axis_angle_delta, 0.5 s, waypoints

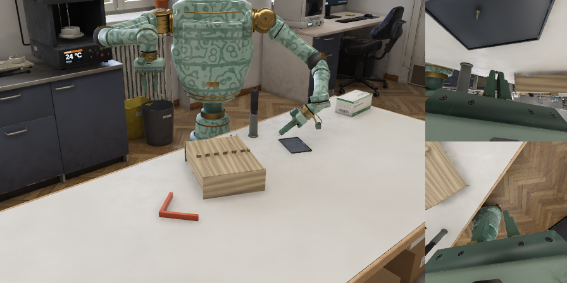R 472 -251 292, 0 0 -100, 0 -100 0, 32. L 402 299 71, -5 -73 -69, 97 -19 13, 6. Base. Camera 2195 -17 834, -91 1 -41, 1 100 0

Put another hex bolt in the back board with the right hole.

right position: 0.0 0.0 0.0
left position: 3.4 -10.1 3.0; rotation: 0.64 -0.50 -0.58 34.2; gripper: 0.0
base: 0.0 0.0 0.0
